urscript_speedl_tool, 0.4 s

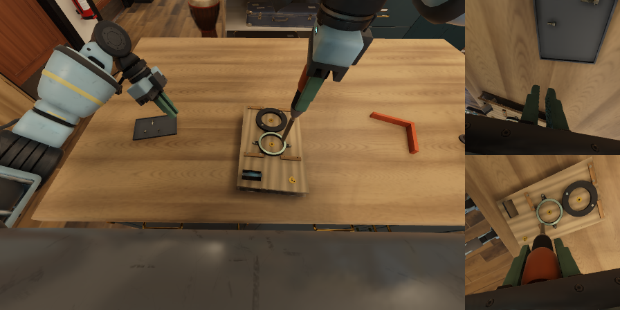R 137 212 259, -3 100 1, 27 0 96, 37. L -189 374 380, 45 87 -19, 11 16 98, 11. Base. Camera 453, 0 86 51, 100 0 0

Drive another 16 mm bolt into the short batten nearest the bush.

speedl(in_tool([-0.039, -0.016, 0.032, 0.00, 0.00, 0.00]), a=5) # right
rq_move(254) # right
speedl(in_tool([0.100, 0.005, -0.024, 0.00, 0.48, 1.34]), a=5) # left
rq_move(229) # left
set_base([0.000, 0.000, 0.000])
